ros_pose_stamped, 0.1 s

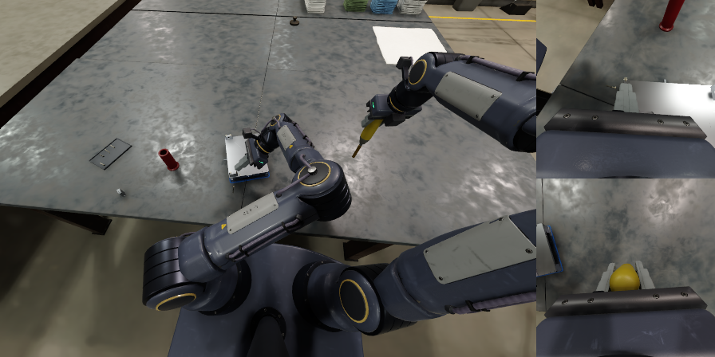R 521 -259 263, 38 7 -92, 16 -99 -1, 34. L 434 158 87, -28 68 -68, 95 31 -8, 0. Base. Camera 40 5 691, 51 6 -86, 11 -99 0
right_pose: {position: {x: 0.5212, y: -0.2586, z: 0.2632}, orientation: {x: -0.977, y: -0.076, z: -0.196, w: 0.021}}
right_gripper: {position: 0.0342}
left_pose: {position: {x: 0.4341, y: 0.1581, z: 0.0867}, orientation: {x: -0.550, y: -0.732, z: -0.204, w: 0.347}}
left_gripper: {position: 0.0000}
base: {forward: 0.0000, left: 0.0000, turn_left: 0.000}

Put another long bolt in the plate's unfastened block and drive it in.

right_pose: {position: {x: 0.5209, y: -0.2586, z: 0.2643}, orientation: {x: -0.977, y: -0.076, z: -0.196, w: 0.020}}
right_gripper: {position: 0.0004}
left_pose: {position: {x: 0.4338, y: 0.1582, z: 0.0883}, orientation: {x: -0.553, y: -0.731, z: -0.205, w: 0.342}}
left_gripper: {position: 0.0003}
